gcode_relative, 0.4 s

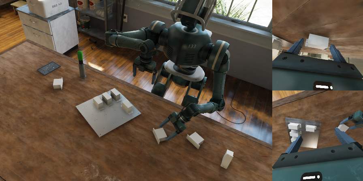R 406 -97 273, 0 0 -100, 0 100 0, 110. L 504 120 35, 53 -46 -71, 66 75 0, 88. Base. Camera 1294 326 1091, -65 -34 -68, -51 86 5

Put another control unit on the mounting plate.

T2 G91 G1 X5.1 Y-3.7 Z-5.4
